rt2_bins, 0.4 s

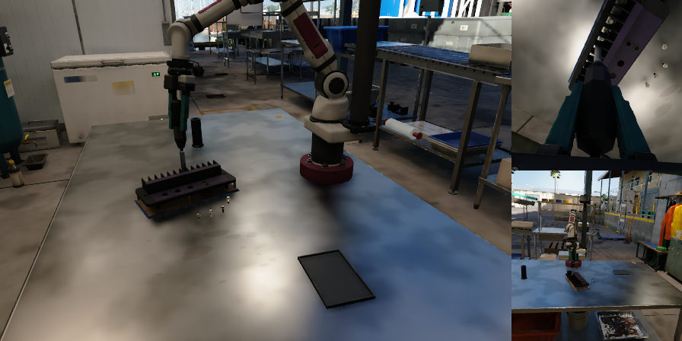R 456 -20 203, 15 12 -98, -62 78 0, 33. Camera 518 965 480, -25 -88 -40, -96 29 -2

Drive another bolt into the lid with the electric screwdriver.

0 128 128 127 128 128 128 255
